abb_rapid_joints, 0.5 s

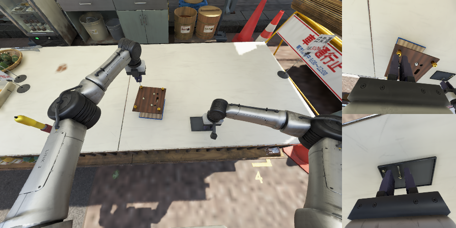R joints 76 48 -101 108 77 -74 -116, 455 -229 44, -7 0 -100, 2 100 0, 26. L joints 81 13 -75 44 74 -93 30, 706 160 181, 0 3 -100, 1 -100 -3, 7. Torso joints 299. Base. Head -2 63. Camera 223 -3 668, 45 -2 -89, -4 -100 0
T_ROB_R: MoveAbsJ [75.8,47.8,-101.4,107.9,77.3,-74.3,-116.3], vmax, fine, tool0;
T_ROB_R: g_MoveTo 26.0;
T_ROB_L: MoveAbsJ [81.2,13.0,-75.3,43.9,73.6,-93.0,29.9], vmax, fine, tool0;
T_ROB_L: g_MoveTo 7.3;
Set_torso [298.9];
Set_base [0.0,0.0,0.0];
Set_head [-2.4,63.0];

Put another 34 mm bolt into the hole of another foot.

T_ROB_R: MoveAbsJ [75.2,47.6,-101.6,107.4,76.8,-73.7,-116.7], vmax, fine, tool0;
T_ROB_R: g_MoveTo 33.0;
T_ROB_L: g_MoveTo 5.7;
